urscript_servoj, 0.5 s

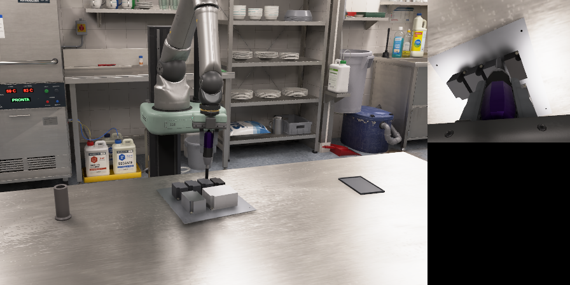R joints -16 27 -11 132 5 18 14, 419 32 150, 6 -5 -100, 20 98 -4, 31. Torso joints 584. Base. Camera 1755 -408 595, -91 31 -29, 32 95 2
servoj([-0.2872, 0.4791, -0.1909, 2.3102, 0.0897, 0.3068, 0.2419])
rq_move(184)
set_torso([0.584])
set_base([0.000, 0.000, 0.0000])

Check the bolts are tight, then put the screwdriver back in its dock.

servoj([-0.3042, 0.4865, -0.2184, 2.3104, 0.1628, 0.3089, 0.3512])
rq_move(255)
